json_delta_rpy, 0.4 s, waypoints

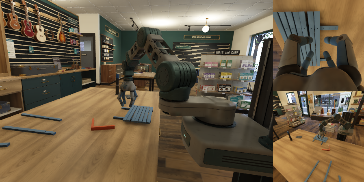R 488 -351 101, 0 0 -100, 69 -72 0, 56, tips 0 -37 158, 38 0 158, 0 37 157, -37 0 158. Base. Camera 277 583 398, 16 -96 -21, -99 -17 4

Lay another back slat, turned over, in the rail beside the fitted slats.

{"arm": {"position": {"x": 40.8, "y": 37.8, "z": 71.4}, "rotation": {"roll": 1.9, "pitch": -4.5, "yaw": -6.0}, "thumb": {"thumb_x": 0.0, "thumb_y": -0.1, "thumb_z": 0.0}, "index": {"index_x": 0.1, "index_y": 0.0, "index_z": -0.1}, "middle": {"middle_x": 0.0, "middle_y": 0.1, "middle_z": -0.1}, "ring": {"ring_x": -0.5, "ring_y": 0.0, "ring_z": -0.1}}}
